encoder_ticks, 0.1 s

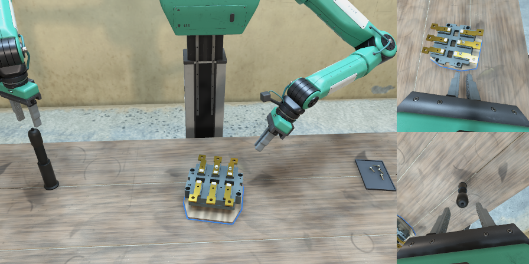R joints 59 93 -79 113 -97 70 -129, 407 -547 269, 0 0 -100, -50 -86 0, 58. L joints 25 52 -58 119 -117 56 -49, 427 138 159, 10 -55 -83, -97 12 -20, 15. Torso joints 798. Camera 1298 -93 864, -80 4 -60, 5 100 0
2717,3106,1149,3328,949,2850,582,58,2333,2638,1394,3400,718,2680,1496,15,798

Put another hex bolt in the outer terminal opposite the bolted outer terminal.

2717,3106,1149,3328,948,2850,582,58,2326,2722,1392,3430,698,2670,1420,15,798
